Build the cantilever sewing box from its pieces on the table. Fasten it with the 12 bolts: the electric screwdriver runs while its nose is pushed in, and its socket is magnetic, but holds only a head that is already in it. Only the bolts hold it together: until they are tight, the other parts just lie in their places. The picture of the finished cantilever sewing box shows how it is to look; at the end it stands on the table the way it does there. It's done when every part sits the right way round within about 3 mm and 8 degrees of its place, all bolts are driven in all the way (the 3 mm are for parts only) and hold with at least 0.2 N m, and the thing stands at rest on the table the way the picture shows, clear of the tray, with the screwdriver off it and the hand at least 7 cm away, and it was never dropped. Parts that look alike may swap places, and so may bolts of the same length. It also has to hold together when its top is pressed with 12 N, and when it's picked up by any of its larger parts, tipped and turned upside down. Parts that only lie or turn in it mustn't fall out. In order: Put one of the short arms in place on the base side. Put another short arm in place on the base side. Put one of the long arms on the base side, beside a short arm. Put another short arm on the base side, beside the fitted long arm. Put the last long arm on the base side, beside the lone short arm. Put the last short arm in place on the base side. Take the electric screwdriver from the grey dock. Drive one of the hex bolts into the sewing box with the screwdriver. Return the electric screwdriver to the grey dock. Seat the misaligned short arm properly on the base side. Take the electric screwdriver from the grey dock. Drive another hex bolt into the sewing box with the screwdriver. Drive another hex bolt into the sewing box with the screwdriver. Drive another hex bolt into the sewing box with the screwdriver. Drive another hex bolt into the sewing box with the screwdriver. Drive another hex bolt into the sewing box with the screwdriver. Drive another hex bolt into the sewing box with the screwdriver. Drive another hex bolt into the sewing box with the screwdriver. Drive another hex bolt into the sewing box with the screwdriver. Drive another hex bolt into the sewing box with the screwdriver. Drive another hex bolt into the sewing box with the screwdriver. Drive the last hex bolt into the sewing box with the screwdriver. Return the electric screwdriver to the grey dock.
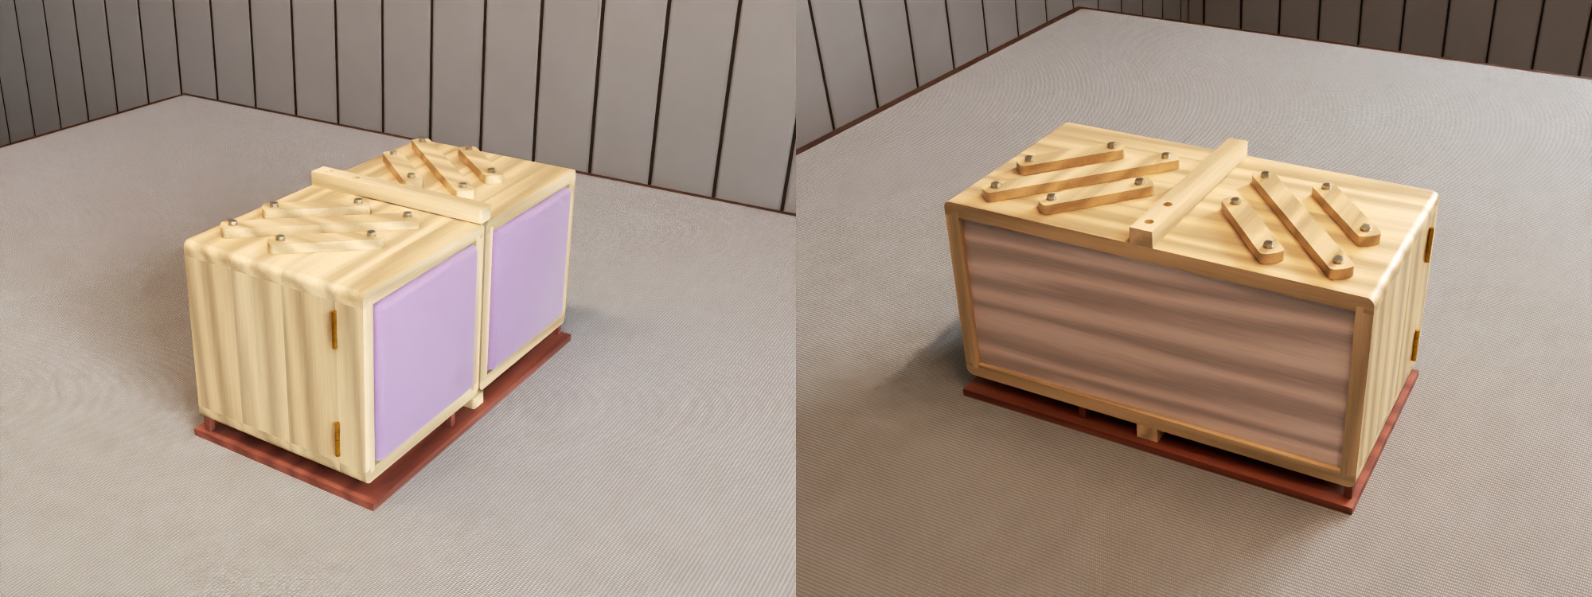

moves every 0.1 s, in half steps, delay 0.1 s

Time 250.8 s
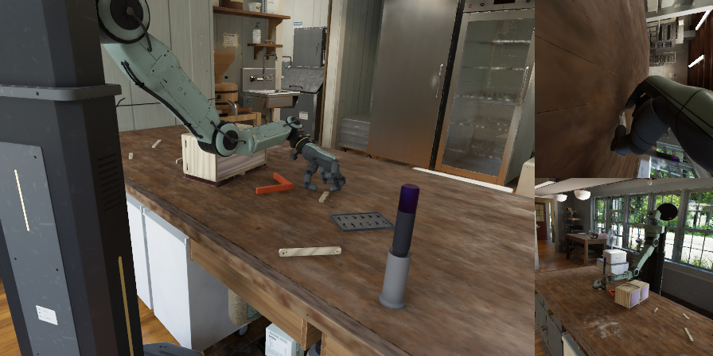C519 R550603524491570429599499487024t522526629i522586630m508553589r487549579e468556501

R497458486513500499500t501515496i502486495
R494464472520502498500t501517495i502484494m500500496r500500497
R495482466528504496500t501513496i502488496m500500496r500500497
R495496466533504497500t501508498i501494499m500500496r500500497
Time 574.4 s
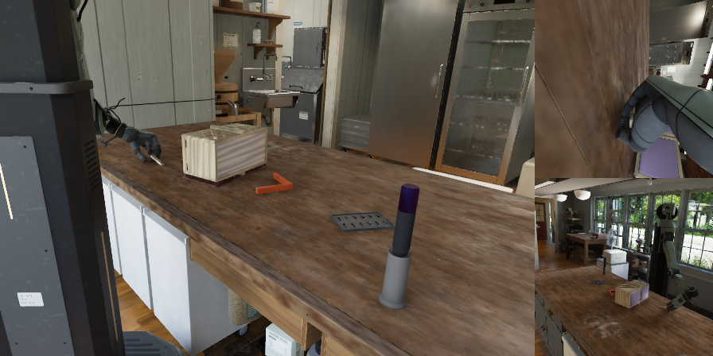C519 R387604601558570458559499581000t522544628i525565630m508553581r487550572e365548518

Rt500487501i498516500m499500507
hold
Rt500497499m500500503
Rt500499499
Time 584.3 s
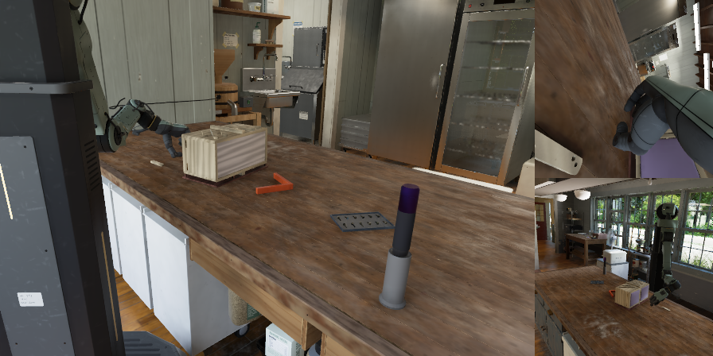C519 R420597602548585478565482574014t522533629i523580630m508553590r487548579e381557504

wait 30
R494494499503498507500
R487486494506498513500
R480482487512498519500
R473484483515496526500
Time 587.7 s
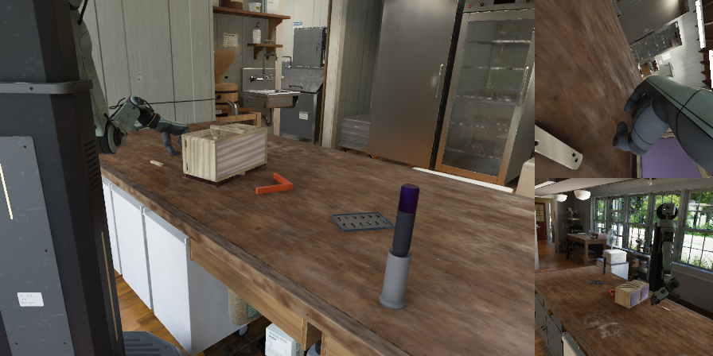C519 R418595602543589482565484574014t522533629i523580630m508553590r487548579e381558502

R470488484515496528500
R471494486515496528500
R471498486516496531500
R469500485516498531500
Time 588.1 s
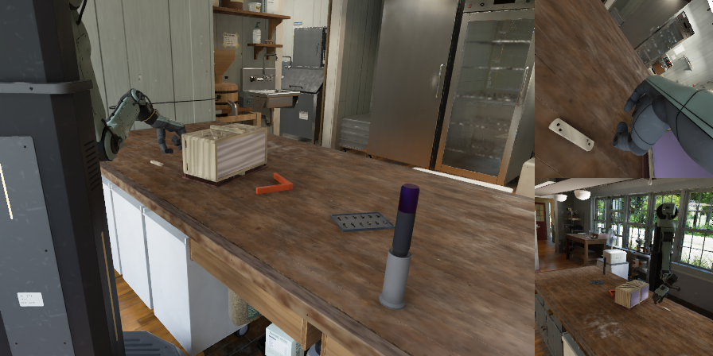C519 R410594599523597494566489575014t522533629i523580630m508553590r487548579e383561494

R470500484515498528500
R469500485515498528500
R468506487517500529500
R468518487517500529500
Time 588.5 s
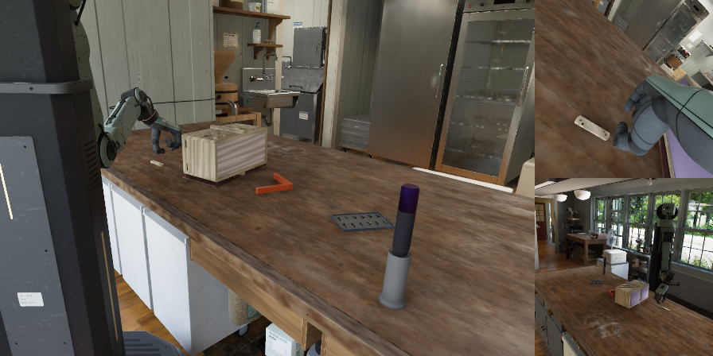C519 R402594596500600507566495575014t522533629i523580630m508553590r487548579e384563486

R473540486514500527500
R480558487512500522500
R488552493509500513500
R495534497
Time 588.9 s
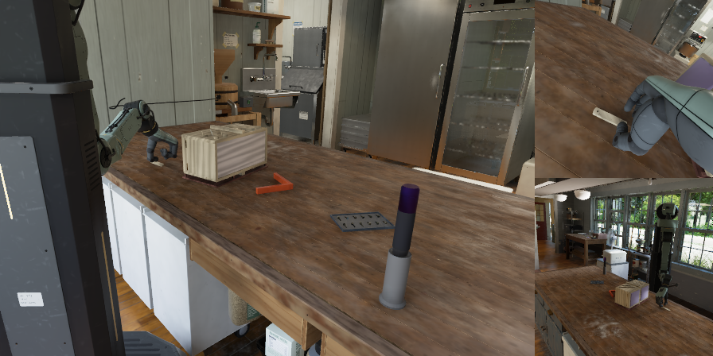C519 R396603594482597517567500574014t522533629i523580630m508553590r487548579e384565475

R500520500
R500510500
R501504498
hold
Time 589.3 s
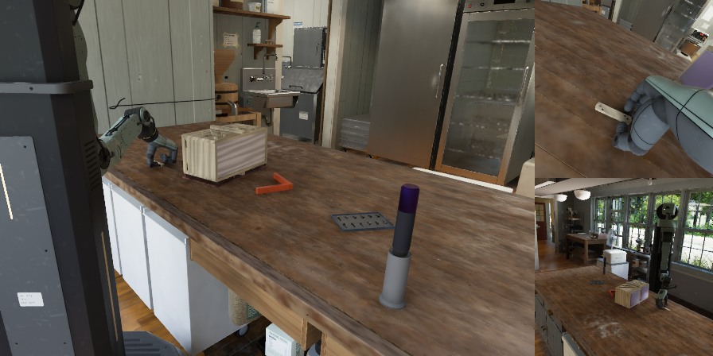C519 R396607594482597518567499574014t522533628i523580630m508553590r487548579e384566473

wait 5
Rt500499501
hold
hold
hold
Rt499498501
hold
hold
Rt499503500i500497500
Rt500504500i501495500
Rt500504500
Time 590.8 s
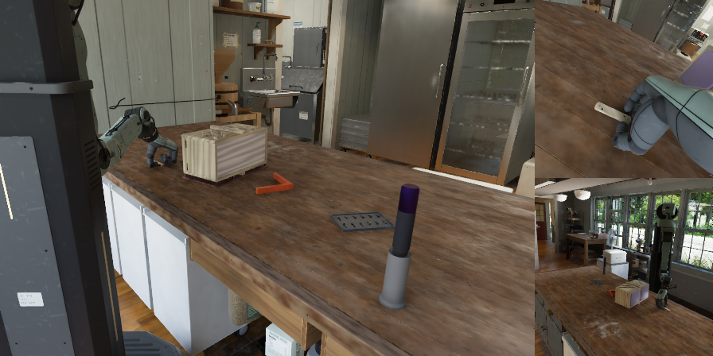C519 R396607594482597517567499574013t522533629i523579630m508553590r487548579e384566473

Rt500503500i501495500
Ri500495500
Rt500502500
Rt499502500i500495500
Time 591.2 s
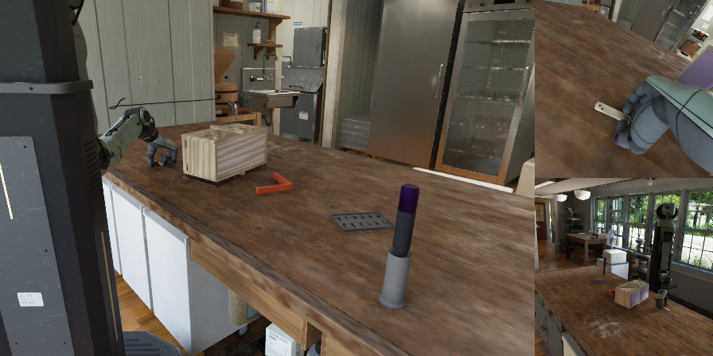C519 R396607594482597517567499574006t523537628i524572630m508553590r487548579e384566473

Rt500503500i501495500
Rt500503500i500498500
Rt500500499m500500499
Rt500501499i500498498m500500496r500500497
Rr500500496
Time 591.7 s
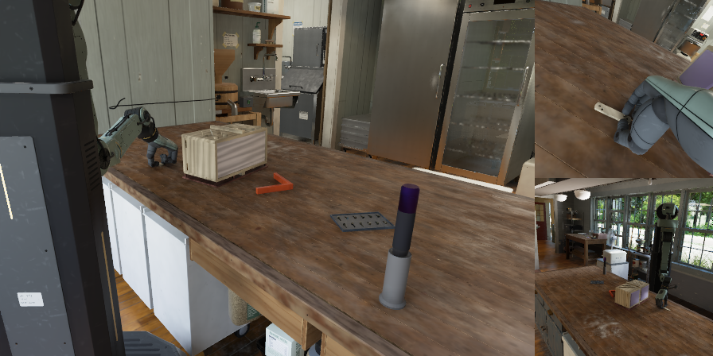C519 R396607594482597517567499574003t523539628i524570631m508553589r487548579e384566473

Rt500503500i501497499m500500496
Rm500500496r500500497
Rm500500496r500500497
Ri500497499m500500496r500501497
